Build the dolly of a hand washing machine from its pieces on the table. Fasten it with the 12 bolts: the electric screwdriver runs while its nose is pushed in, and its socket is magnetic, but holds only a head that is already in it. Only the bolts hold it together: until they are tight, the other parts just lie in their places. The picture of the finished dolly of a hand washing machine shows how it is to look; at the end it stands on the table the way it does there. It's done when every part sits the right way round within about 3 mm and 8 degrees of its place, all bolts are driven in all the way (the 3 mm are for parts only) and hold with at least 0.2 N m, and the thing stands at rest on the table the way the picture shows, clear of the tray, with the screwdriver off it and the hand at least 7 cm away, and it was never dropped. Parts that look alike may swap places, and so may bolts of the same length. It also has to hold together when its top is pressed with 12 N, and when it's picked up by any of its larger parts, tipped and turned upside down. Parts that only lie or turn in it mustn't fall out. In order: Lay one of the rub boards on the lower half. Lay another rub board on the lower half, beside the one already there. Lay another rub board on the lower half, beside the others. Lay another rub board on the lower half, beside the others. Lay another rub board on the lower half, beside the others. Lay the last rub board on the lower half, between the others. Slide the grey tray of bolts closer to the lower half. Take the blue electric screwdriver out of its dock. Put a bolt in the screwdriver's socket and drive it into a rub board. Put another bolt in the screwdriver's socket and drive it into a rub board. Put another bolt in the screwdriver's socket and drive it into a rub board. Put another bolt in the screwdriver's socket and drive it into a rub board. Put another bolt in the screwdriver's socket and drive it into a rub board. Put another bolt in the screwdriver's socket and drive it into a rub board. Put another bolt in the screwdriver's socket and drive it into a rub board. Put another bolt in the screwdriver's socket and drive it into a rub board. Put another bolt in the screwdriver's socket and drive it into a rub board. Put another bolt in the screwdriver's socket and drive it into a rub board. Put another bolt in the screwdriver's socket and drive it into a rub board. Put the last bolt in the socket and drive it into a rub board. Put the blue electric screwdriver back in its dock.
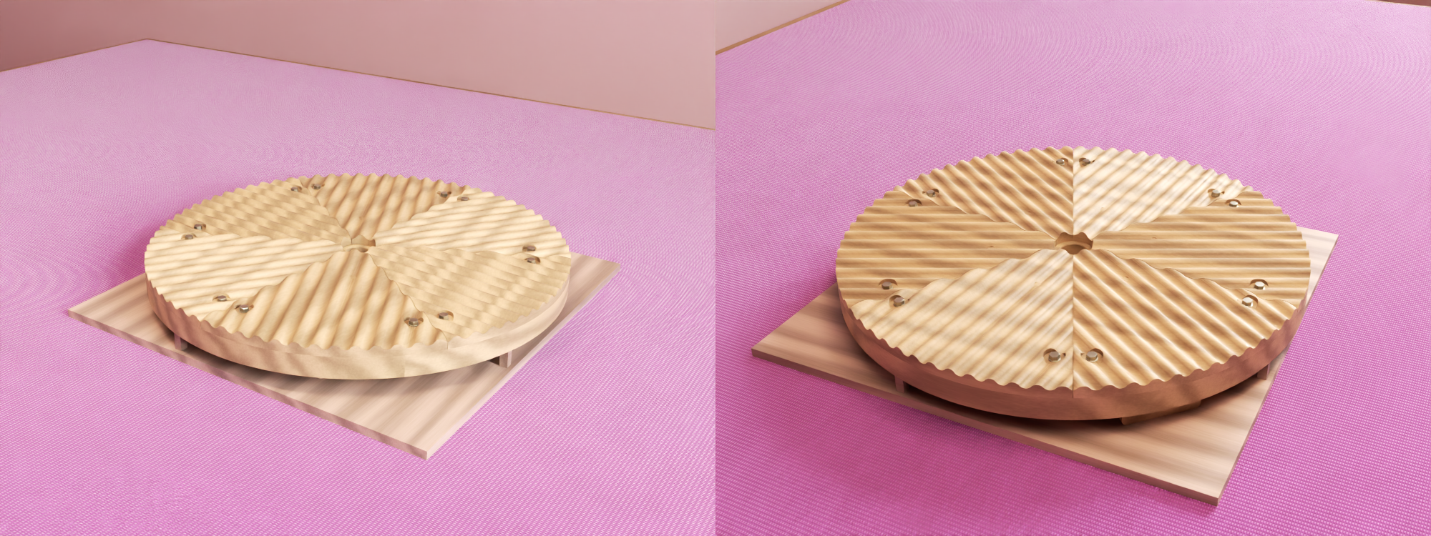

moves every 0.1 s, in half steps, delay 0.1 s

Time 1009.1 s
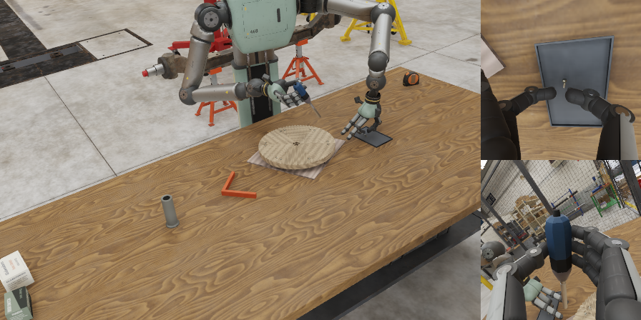C532 R535689658570485431444549433025t500477645i523520647m500519646r477519646e418716742 L604752678487599502591511539010t500515629i523400631m500487631r477398629e631649741

L500514504500496500500t500494497i500505504m500510495r500506505
L501512502t500500501i500496496m500498502r500499499
L500510500i500495496
L498508501m500494503
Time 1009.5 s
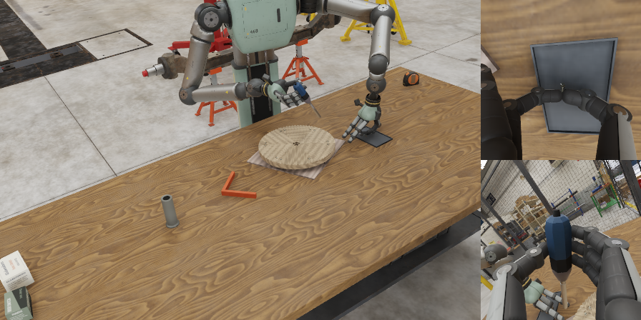C532 R535689658570485431444549433025t500477645i523520647m500519646r477519646e418716742 L604755678487599502591511541000t500511627i523406636m500494627r477402632e631651741

L499506503
L499502503i500496496
L499502503
Lt500499501m500501500
